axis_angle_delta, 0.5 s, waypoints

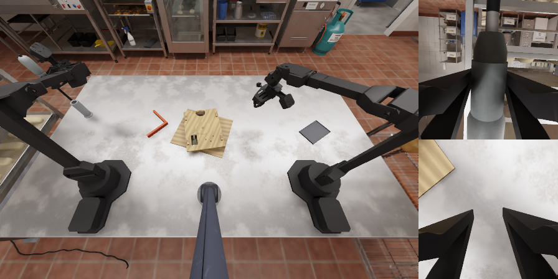R 398 -240 902, 13 11 -99, 64 -76 0, 30. L 451 731 1014, 0 98 -19, -100 0 0, 29. Head 0 60. Camera -93 0 1412, 50 0 -87, 0 -100 0

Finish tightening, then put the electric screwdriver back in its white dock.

right rotation: 0.73 -0.66 0.17 0.1
left position: 0.1 0.0 -6.5; rotation: 0.01 -0.74 0.67 0.3; gripper: 1.9
